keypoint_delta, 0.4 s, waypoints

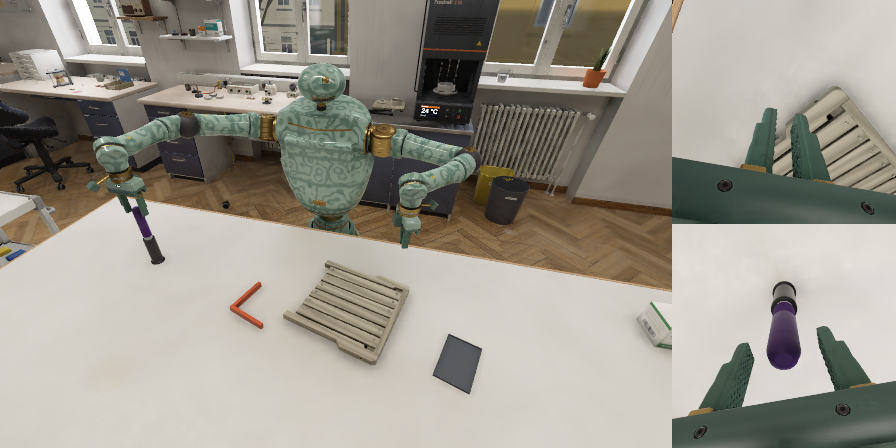R -670 596 904, 1 100 0, -95 0 30, 60. L 228 672 830, 0 100 0, 10 0 -99, 15. Base. Camera 823, 0 58 81, 100 0 0

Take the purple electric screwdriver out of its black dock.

R499547500499501499500501501 L500500500 B500500500
